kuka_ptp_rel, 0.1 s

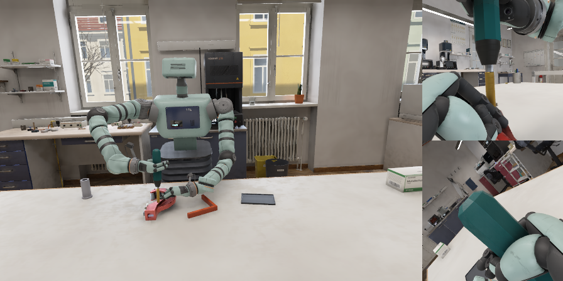R joints 89 52 -110 78 25 58 123, 533 -50 205, -50 86 -4, 86 49 -12, 0, tips 12 44 99, 17 32 101, 4 32 98. L joints 36 5 -22 66 110 -44 -30, 536 -85 51, -8 -86 -50, -79 36 -50, 0, tips 17 -37 68, 16 -36 103, 5 -37 62. Torso joints 224. Base. Camera 1517 77 515, -97 5 -22, 6 100 -3

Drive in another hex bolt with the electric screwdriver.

R: PTP_REL {A1 0.17, A2 0.22, A3 0.01, A4 0.37, A5 0.08, A6 -0.20, A7 0.07}
R: GRIP(0.1)
L: PTP_REL {A1 -0.02, A2 0.02, A3 -0.02, A4 0.05, A5 -0.02, A6 0.02, A7 0.03}
L: SET_index({index_x -0.6, index_y -1.9, index_z 0.4})
